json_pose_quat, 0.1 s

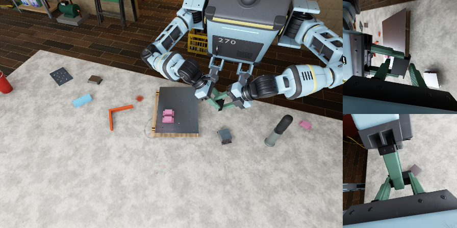R 501 -7 171, 0 70 -71, 100 0 1, 46. L 500 3 170, 0 -71 -71, 0 71 -71, 51. Base. Camera 1098 9 857, -55 -23 -81, -34 94 -3
{"right": {"position": [0.501, -0.007, 0.171], "rotation": [0.267, -0.652, -0.655, -0.271], "gripper": 0.046}, "left": {"position": [0.500, 0.003, 0.170], "rotation": [0.002, 0.001, 0.924, -0.382], "gripper": 0.051}, "base": [0.000, 0.000, 0.000]}

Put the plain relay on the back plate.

{"right": {"gripper": 0.036}, "left": {"position": [0.500, 0.004, 0.171], "rotation": [0.002, 0.002, 0.924, -0.382]}}
